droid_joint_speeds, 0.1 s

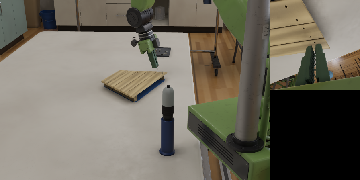R joints -12 44 115 -19 35 162, 720 96 815, -18 -23 -96, 73 -68 3, 6. Torso joints 619. Base. Camera -717 714 1381, 86 -31 -39, -35 -94 -2

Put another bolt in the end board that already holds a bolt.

[0.00, 0.06, -0.01, -0.03, -0.05, 0.03, 1.00, 0.001, 0.000, 0.000, 0.00]
